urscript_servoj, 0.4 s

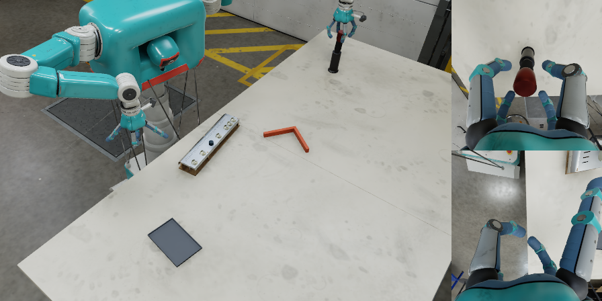R joints 93 79 -94 134 -87 71 -72, 340 -276 138, 0 0 -100, 80 -59 0, 10, tips 0 -11 111, 97 0 108, 0 12 111, -93 0 111. L joints 71 96 -83 57 -71 81 -64, 389 729 181, 2 4 -100, 77 -64 -1, 67, tips 0 41 123, 40 0 123, 0 -40 123, -40 0 123. Torso joints 392. Base. Camera 1301 -727 1091, -54 47 -70, 66 75 0
servoj([1.6244, 1.3854, -1.6428, 2.3351, -1.5133, 1.2361, -1.2614]) # right
rq_move(236) # right
set_thumb([0.000, -0.011, 0.111]) # right
set_index([0.097, 0.000, 0.108]) # right
set_middle([0.000, 0.012, 0.111]) # right
set_ring([-0.093, 0.000, 0.111]) # right
servoj([1.2313, 1.6768, -1.4422, 0.9915, -1.2475, 1.4125, -1.1218]) # left
rq_move(119) # left
set_thumb([0.000, 0.041, 0.123]) # left
set_index([0.040, 0.000, 0.123]) # left
set_middle([0.000, -0.040, 0.123]) # left
set_ring([-0.040, 0.000, 0.123]) # left
set_torso([0.392])
set_base([0.000, 0.000, 0.0000])

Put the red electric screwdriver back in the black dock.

set_middle([0.000, 0.011, 0.111]) # right
set_ring([-0.096, 0.000, 0.108]) # right
servoj([1.3291, 1.6829, -1.3983, 0.9396, -1.3102, 1.5504, -1.1381]) # left
rq_move(78) # left
set_thumb([0.000, 0.051, 0.123]) # left
set_index([0.051, 0.000, 0.123]) # left
set_middle([0.000, -0.051, 0.123]) # left
set_ring([-0.051, 0.000, 0.123]) # left
